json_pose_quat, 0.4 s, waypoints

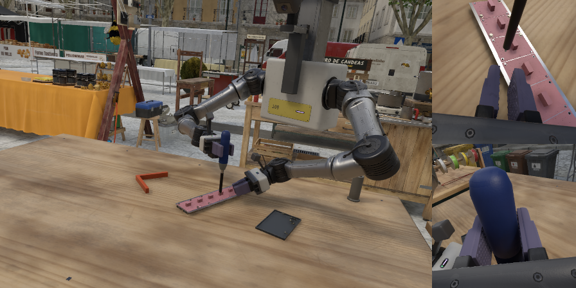R 512 40 198, 26 96 2, 96 -27 0, 32. L 457 66 51, 78 -47 -41, -51 -86 0, 14. Base. Camera 1240 689 501, -69 -66 -28, -71 70 9
{"right": {"position": [0.512, 0.040, 0.198], "rotation": [0.432, -0.558, -0.425, -0.567], "gripper": 0.032}, "left": {"position": [0.457, 0.066, 0.051], "rotation": [0.146, 0.809, -0.223, 0.524], "gripper": 0.014}, "base": [0.000, 0.000, 0.000]}

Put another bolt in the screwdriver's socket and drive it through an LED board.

{"right": {"position": [0.513, 0.040, 0.189], "rotation": [0.430, -0.560, -0.427, -0.565], "gripper": 0.000}, "left": {"position": [0.457, 0.066, 0.052], "rotation": [0.145, 0.809, -0.223, 0.525]}}
